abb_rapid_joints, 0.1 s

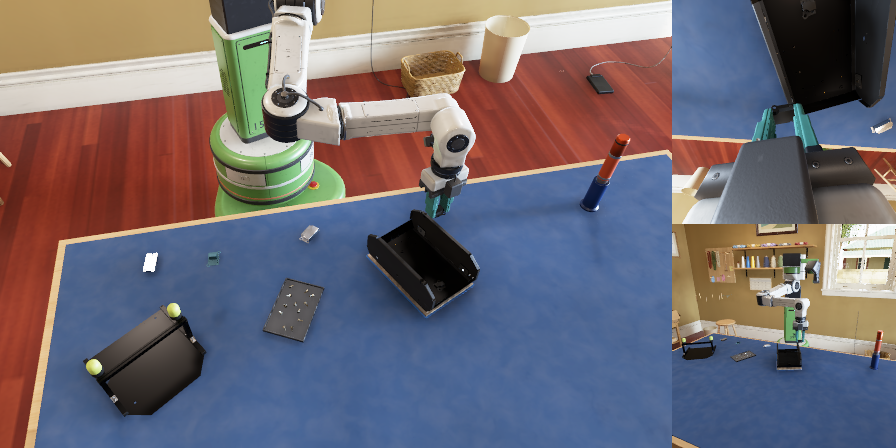R joints 38 80 -92 106 80 -90 70, 859 74 892, 0 0 -100, -3 -100 0, 29. Torso joints 383. Base. Camera 1489 -558 1819, -57 33 -75, 49 87 0
MoveAbsJ [37.8,80.4,-92.3,105.7,80.1,-90.2,70.0], vmax, fine, tool0;
g_MoveTo 28.9;
Set_torso [382.7];
Set_base [0.0,0.0,0.0];

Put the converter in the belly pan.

MoveAbsJ [44.2,79.8,-94.4,109.5,78.7,-89.3,61.2], vmax, fine, tool0;
g_MoveTo 0.4;
Set_torso [380.3];
